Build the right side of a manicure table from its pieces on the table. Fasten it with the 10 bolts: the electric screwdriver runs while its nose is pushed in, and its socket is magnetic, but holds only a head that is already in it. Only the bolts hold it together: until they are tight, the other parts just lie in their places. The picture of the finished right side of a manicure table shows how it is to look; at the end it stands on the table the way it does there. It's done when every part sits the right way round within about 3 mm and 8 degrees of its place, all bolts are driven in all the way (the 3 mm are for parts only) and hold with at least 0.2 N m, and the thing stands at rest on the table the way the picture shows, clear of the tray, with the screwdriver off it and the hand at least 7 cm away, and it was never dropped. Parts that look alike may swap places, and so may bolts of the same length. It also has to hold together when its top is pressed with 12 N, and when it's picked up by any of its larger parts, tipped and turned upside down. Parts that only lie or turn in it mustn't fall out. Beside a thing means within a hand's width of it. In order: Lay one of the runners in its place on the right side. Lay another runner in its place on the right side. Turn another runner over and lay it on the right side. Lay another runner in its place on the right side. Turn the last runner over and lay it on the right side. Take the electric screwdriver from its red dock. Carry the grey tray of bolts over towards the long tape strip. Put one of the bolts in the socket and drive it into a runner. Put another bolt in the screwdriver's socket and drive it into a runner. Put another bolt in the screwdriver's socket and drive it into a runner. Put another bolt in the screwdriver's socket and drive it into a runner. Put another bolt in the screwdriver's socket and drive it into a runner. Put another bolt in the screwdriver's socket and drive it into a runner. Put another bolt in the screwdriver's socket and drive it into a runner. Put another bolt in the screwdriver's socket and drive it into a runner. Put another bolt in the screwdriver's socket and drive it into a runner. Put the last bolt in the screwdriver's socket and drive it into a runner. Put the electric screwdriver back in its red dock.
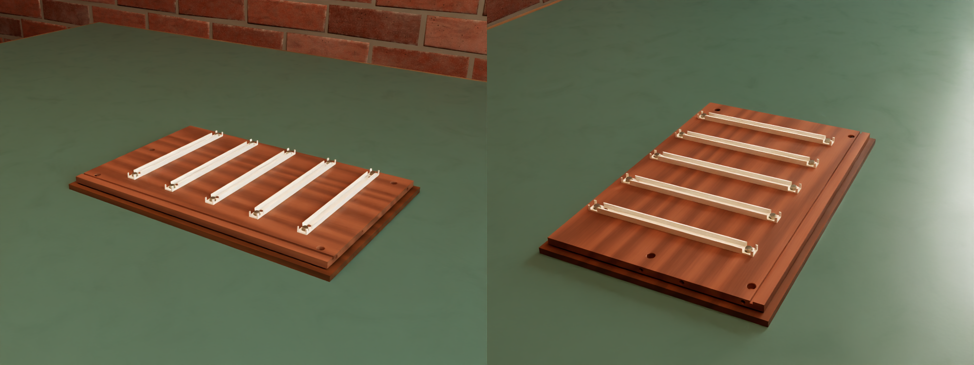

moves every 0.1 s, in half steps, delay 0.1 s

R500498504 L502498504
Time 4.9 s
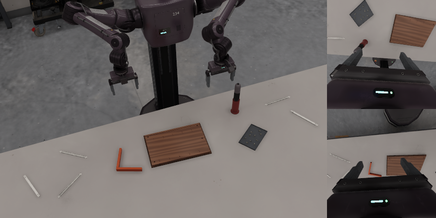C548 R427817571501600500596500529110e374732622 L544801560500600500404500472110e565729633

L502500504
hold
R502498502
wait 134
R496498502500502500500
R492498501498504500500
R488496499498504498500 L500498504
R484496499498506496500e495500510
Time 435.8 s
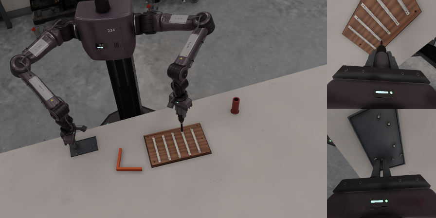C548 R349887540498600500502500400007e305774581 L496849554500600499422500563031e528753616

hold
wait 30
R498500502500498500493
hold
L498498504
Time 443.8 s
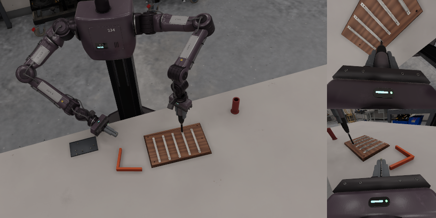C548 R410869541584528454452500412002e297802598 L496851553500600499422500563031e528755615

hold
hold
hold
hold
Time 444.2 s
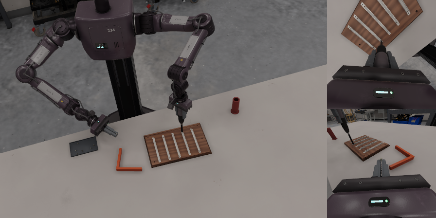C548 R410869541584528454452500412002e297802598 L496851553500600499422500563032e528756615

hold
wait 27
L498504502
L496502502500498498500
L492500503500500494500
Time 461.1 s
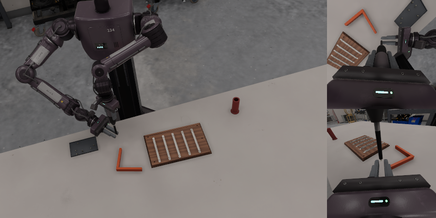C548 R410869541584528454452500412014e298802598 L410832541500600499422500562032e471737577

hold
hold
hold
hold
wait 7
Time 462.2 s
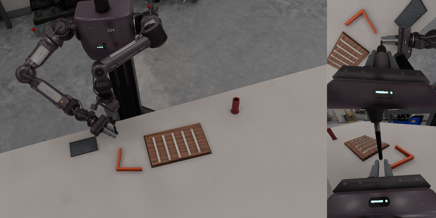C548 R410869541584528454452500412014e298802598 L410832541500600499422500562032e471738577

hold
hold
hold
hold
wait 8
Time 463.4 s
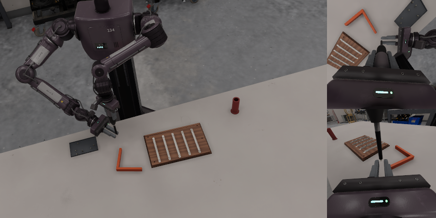C548 R410869541584528454452500412014e298802598 L410832541500600499422500562032e471738577

R496496504
R491494507 L502496502
R483492511 L502492502
R473490514 L500490502
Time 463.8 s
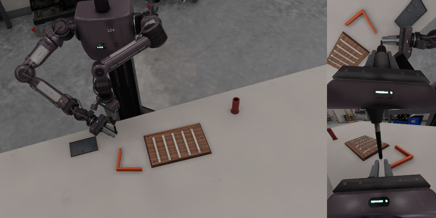C548 R408868542584528454452500412014e297802599 L410832541500600499422500562032e471737577

R467490517506502500500 L506490502
R463490515514504501494 L518492501
R461494509526508502500e475466512 L540496495
R460500501542514503500 L559500487
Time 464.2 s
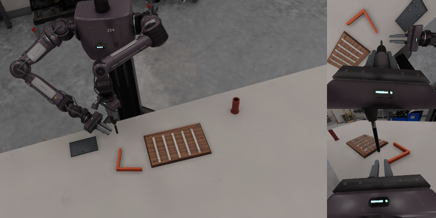C548 R400866545583532454450507414014e291797603 L412830541500600499422500562032e473737578

R463506495554520502500 L577506482
R463510491560526503500 L591510481e551502514
R461512489563530505500 L599512480
R459512487563534507500 L599510480
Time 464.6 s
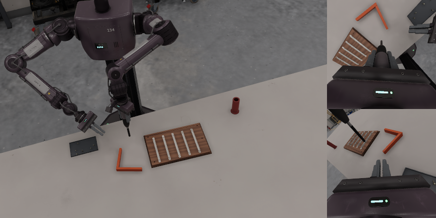C548 R391868543575552459436539434006e286790605 L430832536500600499422500562032e483737581

R459514489561538507500 L599510478e544506519
R461512491557540507500 L598508476
R459510491555544510500 L594508476
R459508489553548512500 L593510478
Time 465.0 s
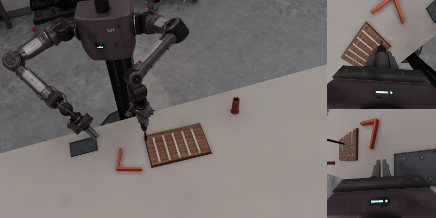C548 R382871540561572467421557478006e286786604 L452835530500600499422500562032e495738585

R459508489549550514500e521488464 L593508478e533524511
R457508489547552514500 L594506476
R457508487543554517500 L594506476
R457508489542556519500 L595506480e521524506
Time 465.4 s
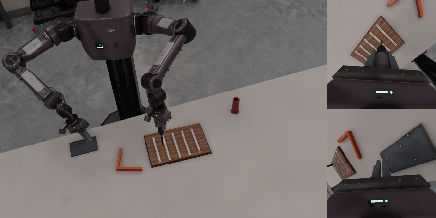C548 R372874537542588478418547531006e289784598 L473838525500600499422500562032e503743589

R455506492538558521500 L595504482
R455506494534558521500 L595502480
R455506494530558524500 L585504481
R457508493526558524500 L571508484
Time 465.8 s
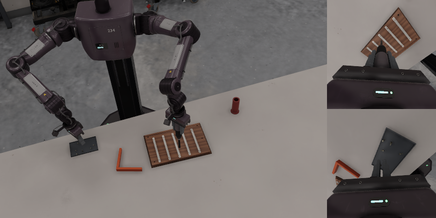C548 R362875535520597490437521575006e295784591 L494840519499600499422500562032e508747591

R463514495520548520500 L549512490e497524488
R472520496513536517500 L530514496
R482522499507524511500 L512514501
R492522501502512506500 L500512504
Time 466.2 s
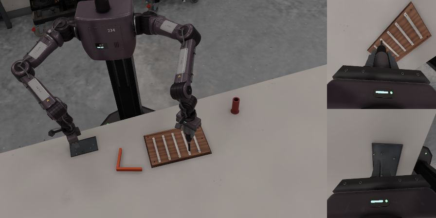C548 R355879533504600500464502593006e303785584 L504843517500600499422500562032e508751590

R496514502 L496510504
R498506502 L498506504
R498502502 L498502504
R500500502 L498500504
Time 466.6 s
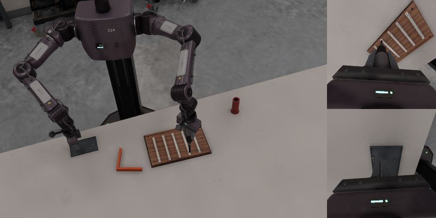C548 R355882533503600500467501594006e305786583 L504846517500600499422500562032e508752590

L498500502
L498498502
hold
hold
hold
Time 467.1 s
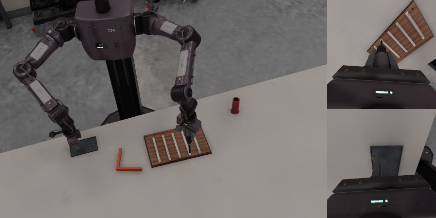C548 R355882533503600500467501594006e305786583 L504847517500600499422500562032e508753589

hold
hold
hold
hold
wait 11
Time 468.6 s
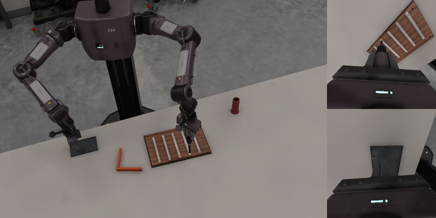C548 R355882533503600500467501594006e305786583 L504847517500600499422500562032e508752589

hold
hold
hold
hold
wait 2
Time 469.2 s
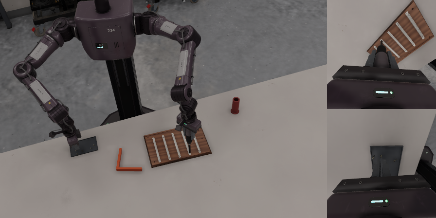C548 R355882533503600500467501594006e305786583 L504847517500600499422500562032e508752589

hold
hold
hold
hold
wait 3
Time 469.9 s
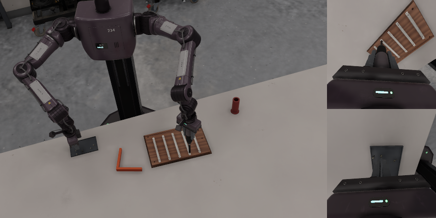C548 R355882533503600500467501594006e305786583 L504847517500600499422500562032e508752589

hold
hold
hold
hold
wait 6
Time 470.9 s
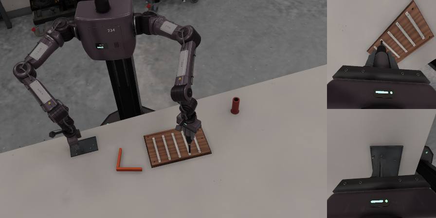C548 R355882533503600500467501594006e305786583 L504847517500600499422500562032e508752589

hold
hold
hold
hold
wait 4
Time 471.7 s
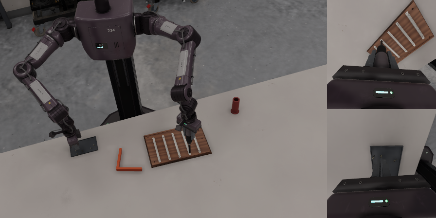C548 R355882533503600500467501594006e305786583 L504847517500600499422500562032e508752589

hold
hold
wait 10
R498500502
R498502502 L498498504
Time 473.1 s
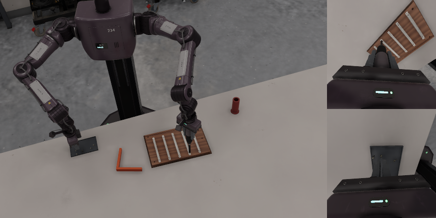C548 R355882533503600500467501594006e305786583 L504847517500600499422500562032e508752589

R498506504500500502500 L498502502
R498510502 L496504502
R498512502 L496504502
R498512502 L498504502e495518490
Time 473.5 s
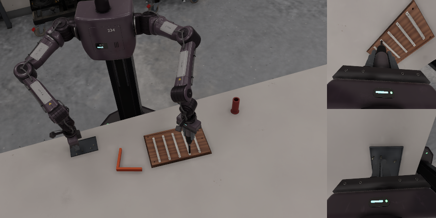C548 R355884533502600500467500594006e306787583 L504848517500600499422500562032e508753589

R498510502 L498502502
R498508502 L498502502
R498506502
hold
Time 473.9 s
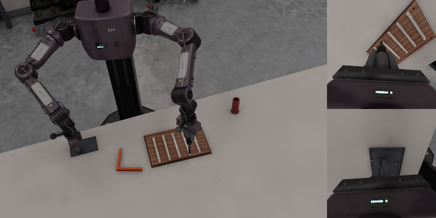C548 R354886533502600501467500594006e307788583 L504849517500600499422500562032e509755589

R500502502
L498496504
R498500502
R498500502
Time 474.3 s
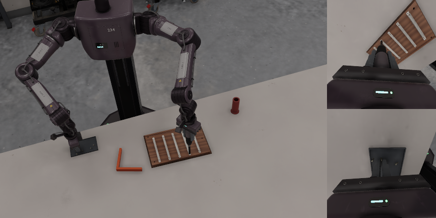C548 R355887533502600500467500594006e307788582 L504849517500600499422500562032e508755589

hold
hold
hold
L498496502
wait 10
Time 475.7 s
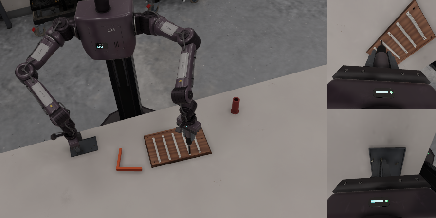C548 R355887533502600500467500594006e307788582 L504849517500600499422500562032e508755589

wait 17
R498500502500500498494
hold
R498500502500500500500 L498498502
L498500502
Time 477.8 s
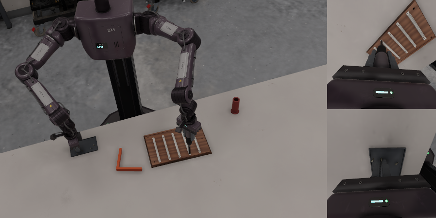C548 R355887533503600500467500594006e307788583 L504849517500600499422500562032e508755589

L498502502
L498504502
L498506502
L498506502
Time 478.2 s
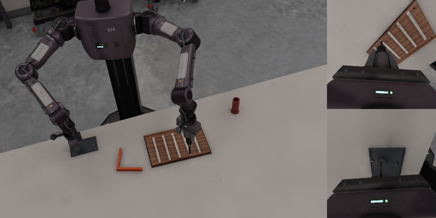C548 R355887533502600500467500594002e307788583 L504850517500600499422501562032e508756588

L498506502
hold
hold
hold
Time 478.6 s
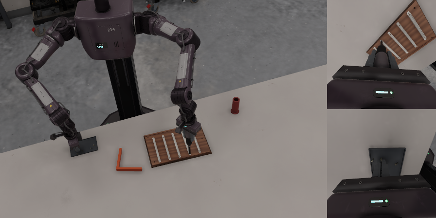C548 R355887533502600500467500594002e307788582 L504850517500600500422501562032e508756588

L498504502498500502500
hold
hold
L498504502
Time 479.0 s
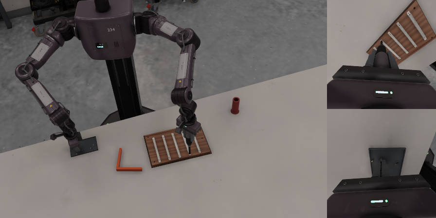C548 R355887533502600500467500594002e307788582 L504850517500600500422501562032e508756588

hold
hold
hold
hold
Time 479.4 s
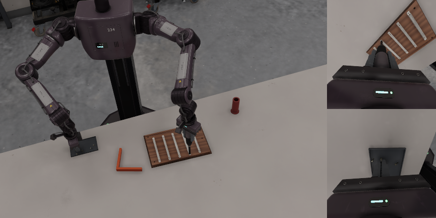C548 R355887533502600500467500594002e307788582 L504850517500600500422501562032e508756588

hold
hold
hold
R498496502
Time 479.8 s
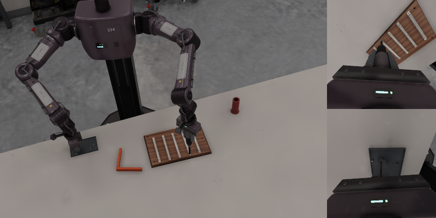C548 R355887533502600500467500594002e307788582 L504850517500600500422501562032e508756588

R498490502 L498504502
R500478500
R502470500500498498500 L498506502
R508466503498490494500 L500508502
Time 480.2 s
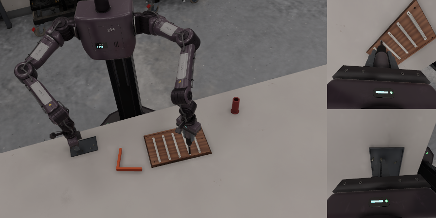C548 R354884533502600500466500594002e307787583 L504850517500600500422501562032e508756588

R515468507493480491500 L500510502
R523474508489468487500 L498510502
R533482507484458481500e471488518 L498510502
R539490509478450478500 L498510502
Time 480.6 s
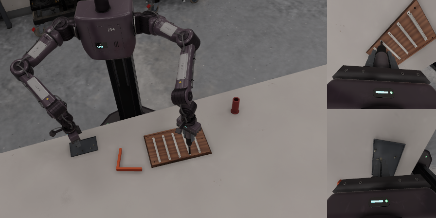C548 R359878534511599495449510586002e302785585 L504851517500600500422500562032e508756588

R543492509474444476500
R545492510470444478500
R547492512466444481500
R547490512462446481500
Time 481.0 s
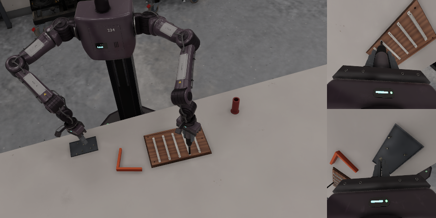C548 R368876536532593484423535553002e294784592 L504851517500600500422501562032e508757588

R545490512460448483500
R543490511459450485500
R543490511455450486500
R541488511451452488500
